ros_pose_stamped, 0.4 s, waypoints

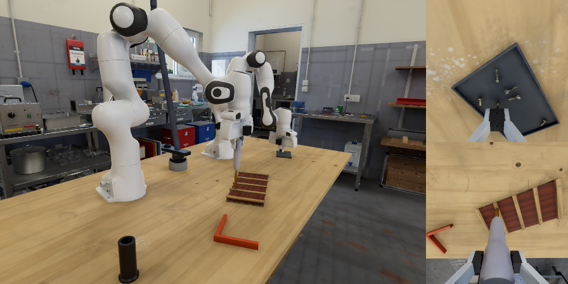R 409 -75 219, 1 0 -100, 0 100 0, 34. L 328 658 28, 0 0 -100, 98 -21 0, 0. Camera 904 -930 464, -57 79 -23, 81 59 2
right_pose: {position: {x: 0.4086, y: -0.0752, z: 0.2193}, orientation: {x: 0.002, y: 1.000, z: 0.001, w: 0.003}}
right_gripper: {position: 0.0345}
left_pose: {position: {x: 0.3277, y: 0.6582, z: 0.0276}, orientation: {x: -0.779, y: -0.627, z: 0.000, w: 0.000}}
left_gripper: {position: 0.0000}

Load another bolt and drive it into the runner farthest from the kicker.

right_pose: {position: {x: 0.4086, y: -0.0751, z: 0.2201}, orientation: {x: 0.002, y: 1.000, z: 0.001, w: 0.003}}
right_gripper: {position: 0.0245}
left_pose: {position: {x: 0.3244, y: 0.6491, z: 0.0349}, orientation: {x: -0.778, y: -0.628, z: 0.001, w: 0.000}}
left_gripper: {position: 0.0150}
